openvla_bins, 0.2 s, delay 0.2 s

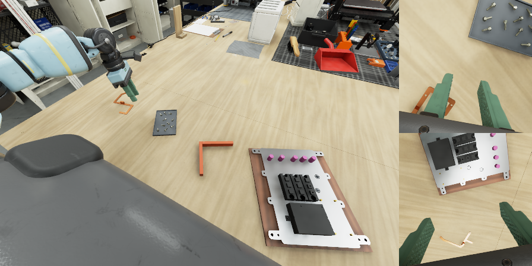R 399 0 196, 0 61 79, 6 -79 61, 91. L -273 -158 626, 20 64 74, 12 73 -67, 35. Base. Head 28 52. Camera 496, 0 -61 -79

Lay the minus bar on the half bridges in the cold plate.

128 128 128 128 128 128 210 98 116 140 134 146 145 62 128 128 128 128 128
